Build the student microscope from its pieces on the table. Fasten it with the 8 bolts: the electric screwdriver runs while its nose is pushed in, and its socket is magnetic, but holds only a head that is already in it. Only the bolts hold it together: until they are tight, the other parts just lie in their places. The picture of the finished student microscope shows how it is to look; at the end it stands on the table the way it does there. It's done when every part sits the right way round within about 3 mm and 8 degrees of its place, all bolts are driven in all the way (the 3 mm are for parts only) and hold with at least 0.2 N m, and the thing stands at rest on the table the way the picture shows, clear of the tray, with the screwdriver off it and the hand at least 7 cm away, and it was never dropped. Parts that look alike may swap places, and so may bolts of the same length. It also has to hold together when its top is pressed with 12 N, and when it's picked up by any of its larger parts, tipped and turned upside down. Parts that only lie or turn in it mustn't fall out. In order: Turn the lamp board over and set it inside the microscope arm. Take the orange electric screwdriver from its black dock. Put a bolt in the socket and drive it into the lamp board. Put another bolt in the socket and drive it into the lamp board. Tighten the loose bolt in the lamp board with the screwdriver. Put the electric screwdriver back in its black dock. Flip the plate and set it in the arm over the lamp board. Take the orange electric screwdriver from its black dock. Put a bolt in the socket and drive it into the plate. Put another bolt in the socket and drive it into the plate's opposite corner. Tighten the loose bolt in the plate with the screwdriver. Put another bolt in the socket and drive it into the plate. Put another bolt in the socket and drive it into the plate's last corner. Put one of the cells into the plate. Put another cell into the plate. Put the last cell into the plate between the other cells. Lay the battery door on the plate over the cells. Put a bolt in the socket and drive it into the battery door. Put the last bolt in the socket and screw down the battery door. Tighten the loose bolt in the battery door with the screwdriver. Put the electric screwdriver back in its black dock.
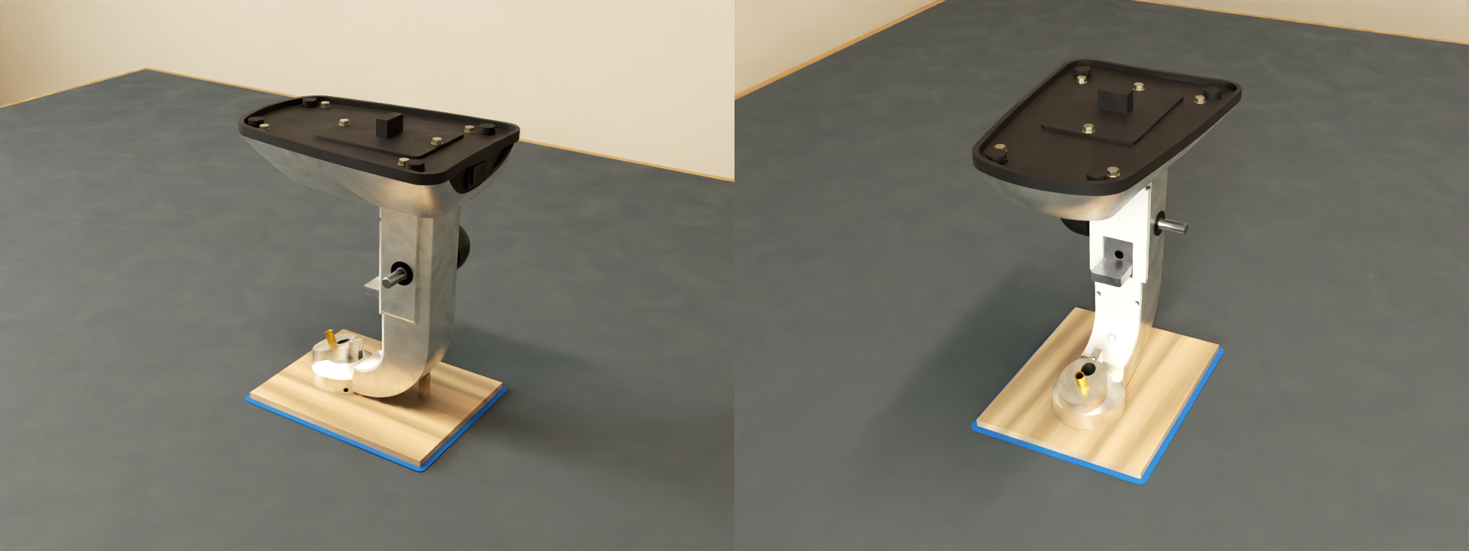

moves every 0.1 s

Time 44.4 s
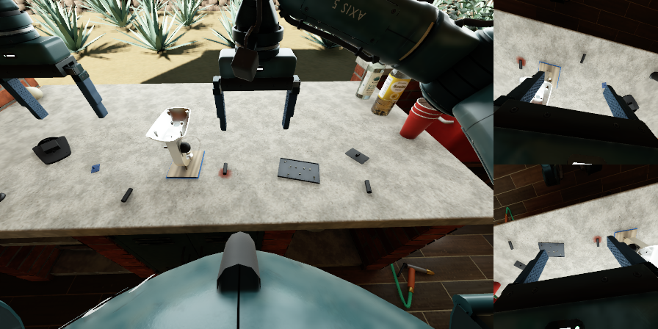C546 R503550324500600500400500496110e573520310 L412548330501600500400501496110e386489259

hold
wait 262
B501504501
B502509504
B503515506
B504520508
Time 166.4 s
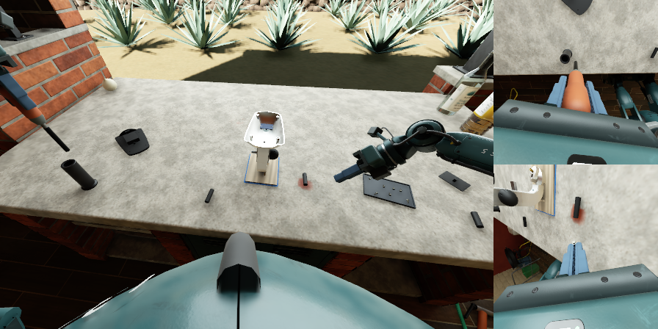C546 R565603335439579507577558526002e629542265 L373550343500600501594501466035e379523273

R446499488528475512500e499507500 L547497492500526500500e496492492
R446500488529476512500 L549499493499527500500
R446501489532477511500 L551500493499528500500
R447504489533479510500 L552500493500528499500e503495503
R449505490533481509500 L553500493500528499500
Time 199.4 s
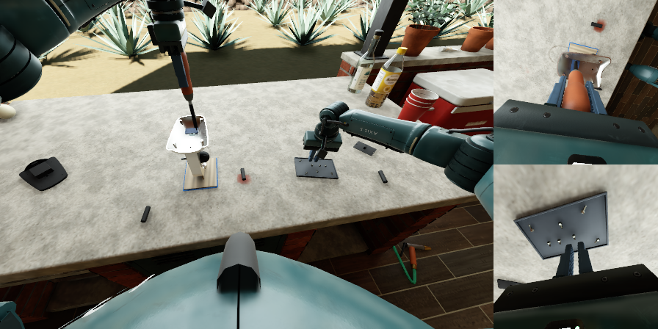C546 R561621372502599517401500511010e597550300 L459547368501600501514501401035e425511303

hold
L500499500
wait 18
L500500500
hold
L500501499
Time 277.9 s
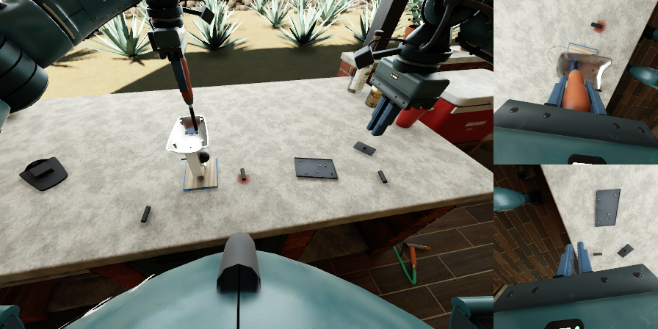C546 R568557331500600500491500600009e619527282 L458550368502600500515500401034e423515304

hold
L500504500
hold
hold
hold
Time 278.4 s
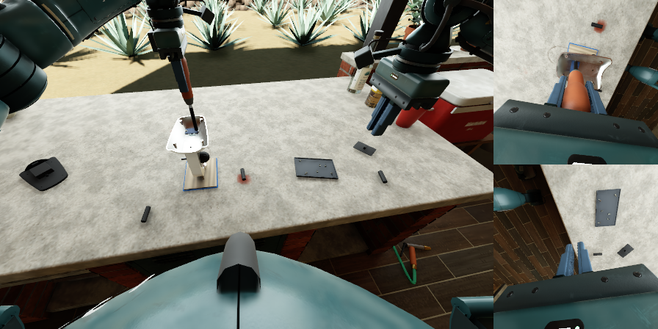C546 R568557331500600500491500600009e619527282 L458550368502600501515500401034e423515304

L500505501
L500505500500500500500
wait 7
L500505501
hold
hold
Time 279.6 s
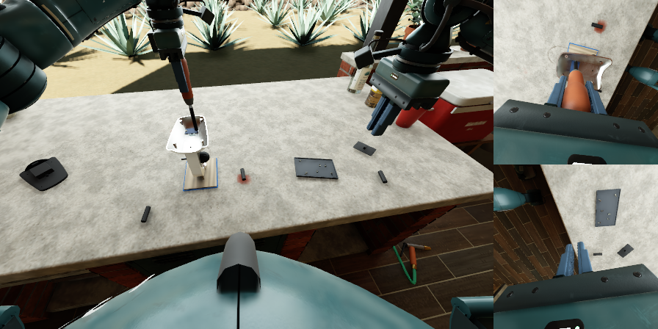C546 R568557331500600500491500600009e619527282 L458550368502600501515500401034e423516304

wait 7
L500504501
L500503501
L501499500
L500492499
L500484499
L500475500
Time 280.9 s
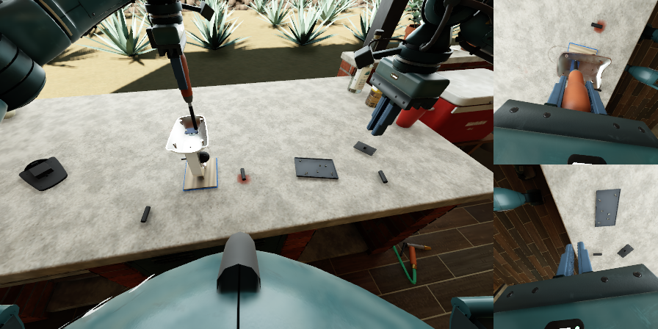C547 R568557331500600500491500600009e619527281 L458547367502600501515500401034e424514303

L501476500
L501483501
L500490500
hold
hold
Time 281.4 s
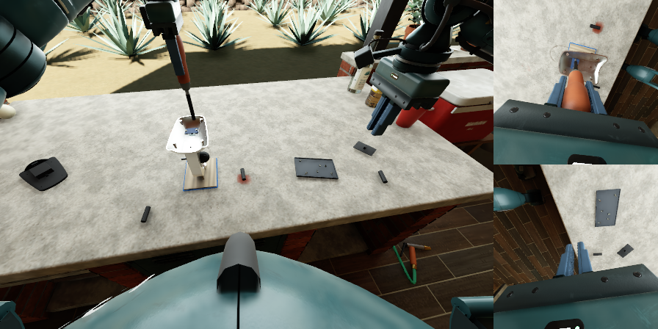C546 R568557331500600500491500600009e619527282 L458540367502600501515500401034e428510303

hold
hold
hold
L500499500
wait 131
B500501500
B499503499
B499506499
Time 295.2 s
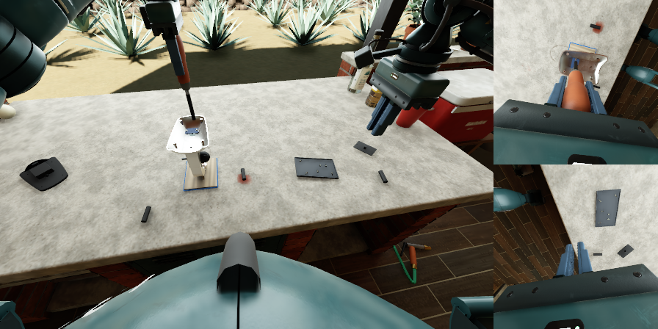C546 R568557331500600500491500600009e619527282 L458540368502600501515500401034e428510303

B498510498
B497513498
B496517497
B496519497
B496522496
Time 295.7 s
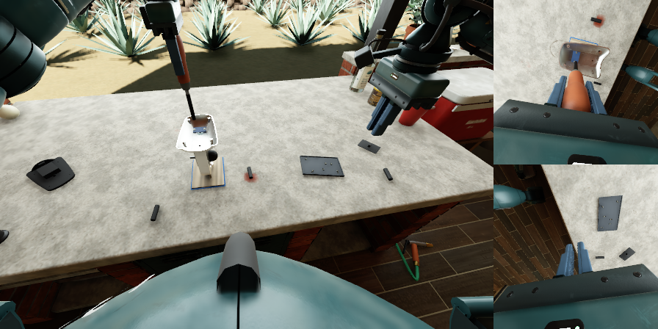C546 R568557331500600500491500600009e620527282 L458540368502600501515500401034e429510303

B495524495
B494527495
B493530494
B493532494
B493533494
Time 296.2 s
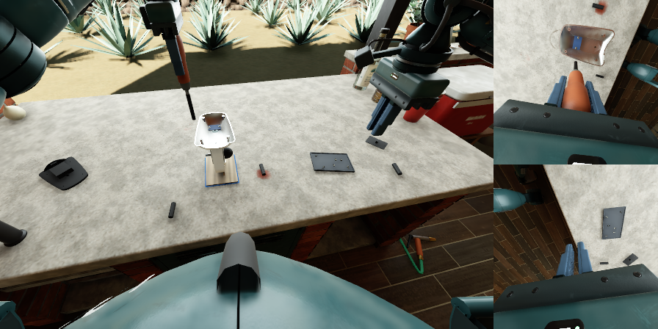C546 R568557331500600500491500600009e619527282 L458540368502600501515500401034e428510303

B493535494
B493537493
B492538493
B492539493
B491540492
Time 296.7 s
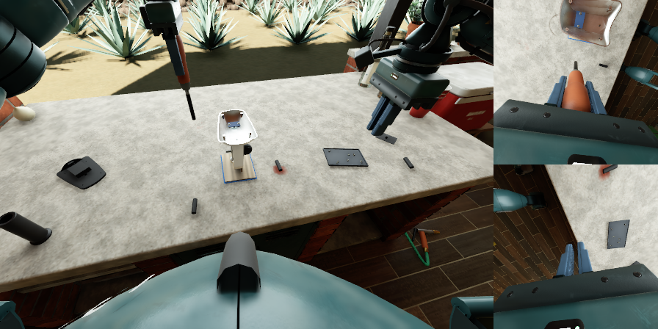C546 R568557331499600500491500600009e621527283 L458540368502600501515500401034e429510303

B491541492
B491541492
B492542492
B492541492
B492541493
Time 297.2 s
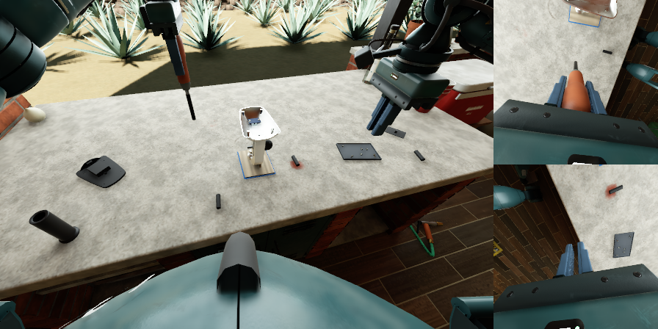C546 R568557331500600500491500600009e621527282 L458540368502600501515500401034e430510303

B491540493
B492539493
B492538493
B492537493
B492536493
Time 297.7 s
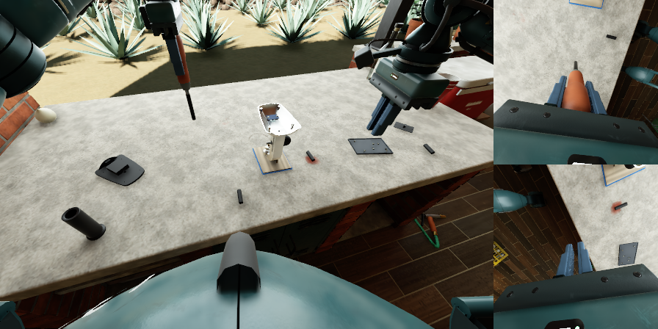C546 R568557331500600500491500600009e621527282 L458540368502600501515500401034e429510303

B493534494
B494532494
B494529494
B494527495
B495524496
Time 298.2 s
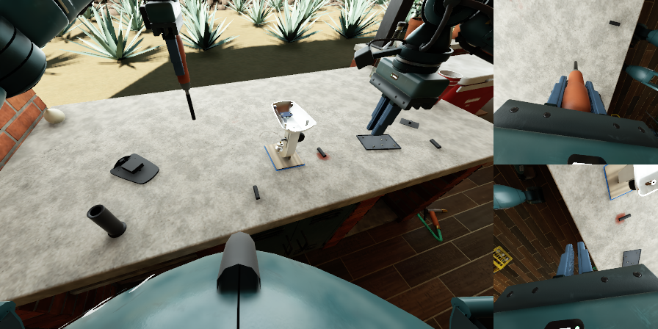C546 R568557331500600500491500600009e621527282 L458540368502600501515500401034e429510303

B495522496
B496519496
B496516497
B497513498
B498510498
